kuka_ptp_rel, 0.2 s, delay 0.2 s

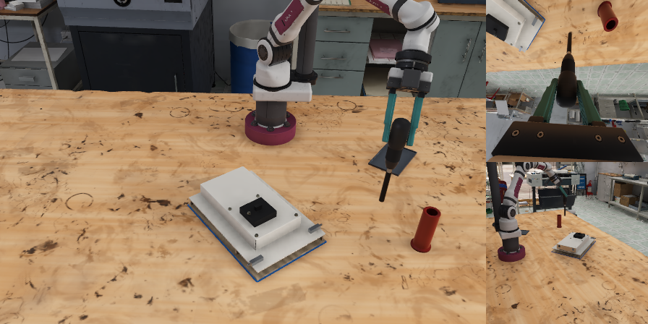R joints -38 30 71 -51 70 44, 499 244 310, 56 -15 -82, 24 97 -1, 36. Camera 1276 -46 815, -80 -3 -60, -4 100 0

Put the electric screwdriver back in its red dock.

PTP_REL {A1 -2.43, A2 5.01, A3 -9.14, A4 1.04, A5 3.41, A6 -5.59}
GRIP(26.4)
